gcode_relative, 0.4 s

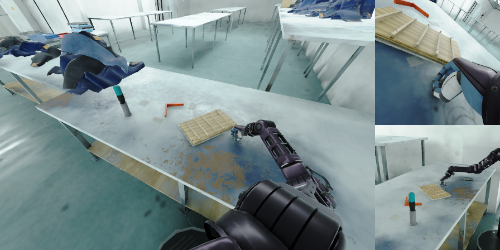R 361 -529 -4, 7 21 -97, 93 -35 -1, 0, tips 15 32 89, 16 44 91, 5 37 59, -9 34 53, -18 33 48. Base. Head -34 44. Camera 117 -49 564, 59 -40 -70, -56 -83 0

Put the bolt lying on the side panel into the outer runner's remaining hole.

G91 G1 X0.4 Y-0.2 Z5.3
M100 (thumb) -0.5 0.6 0.2
M100 (ring) 0.0 1.0 -0.7
